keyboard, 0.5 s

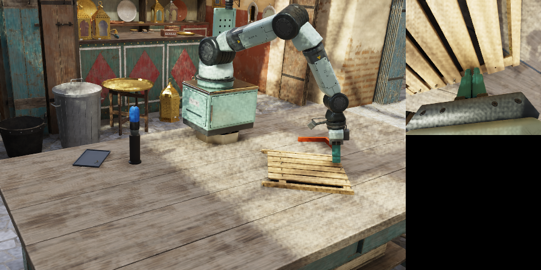R 527 604 1444, 15 99 -4, 28 0 96, 6. Camera 645, 2 35 94, 100 -4 0

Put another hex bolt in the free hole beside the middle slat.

> f3 l1 x6
